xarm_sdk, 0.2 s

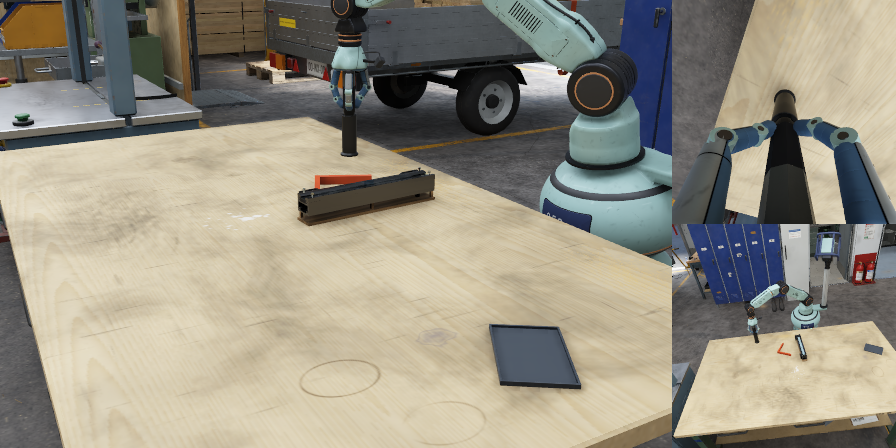R 278 -544 137, 0 -2 -100, 100 -3 0, 25, tips 0 -18 146, 18 11 146, -19 11 146. Base. Camera 1170 1116 489, -43 -84 -34, -89 46 -1
arm.set_servo_cartesian([278.3, -544.5, 136.6, -179.9, 1.0, 88.2])
arm.set_gripper_position(147)
arm.move_thumb(0.0, -18.1, 145.8)
arm.move_index(17.5, 10.5, 145.6)
arm.move_middle(-19.3, 11.1, 145.8)
base.move(0.0, 0.0, 0.0)

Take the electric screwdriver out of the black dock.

arm.set_servo_cartesian([279.5, -544.9, 147.3, -180.0, 1.0, 88.2])
arm.set_gripper_position(57)
arm.move_thumb(0.0, 9.8, 128.5)
arm.move_index(-15.9, -9.2, 119.7)
arm.move_middle(15.4, -9.1, 119.3)
